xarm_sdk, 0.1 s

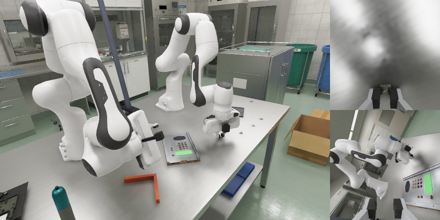R 469 -207 202, 1 100 0, 43 0 -90, 25. L 534 191 17, 0 0 -100, 49 87 0, 14. Camera 964 -655 585, -64 65 -41, 73 69 -5
right.set_servo_cartesian([468.6, -206.8, 202.0, -89.8, -25.3, -0.6])
right.set_gripper_position(265)
left.set_servo_cartesian([534.5, 191.2, 16.6, -179.9, 0.1, 151.0])
left.set_gripper_position(150)

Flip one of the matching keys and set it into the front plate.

left.set_servo_cartesian([533.9, 191.7, 15.6, -179.9, -0.1, 151.0])
left.set_gripper_position(1)
